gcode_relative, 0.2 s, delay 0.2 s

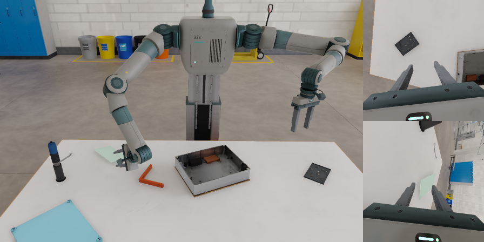R 442 -470 74, -59 -62 -51, -52 -20 83, 57. L 433 441 258, 0 0 -100, 44 -90 0, 72. Base. Camera 1604 -110 896, -89 -2 -46, -2 100 -1

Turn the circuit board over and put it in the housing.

T1 G91 G1 X-8.2 Y-7.6 Z-10.2 A0.0 B0.0 C0.0 S14.4
